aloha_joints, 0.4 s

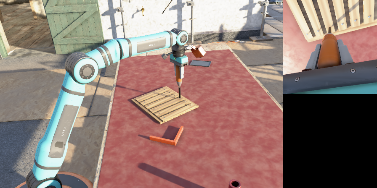R joints -34 26 68 0 85 5, 773 477 174, 2 -1 -100, -49 87 -1, 34. Base. Camera 607 -869 832, -4 87 -49, 100 0 -8
[-0.591, 0.448, 1.191, -0.002, 1.488, 0.082, 0.31, 0.000, 0.000, 0.000]

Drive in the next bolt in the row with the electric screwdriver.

[-0.591, 0.448, 1.194, -0.004, 1.486, 0.083, 0.22, 0.000, 0.000, 0.000]
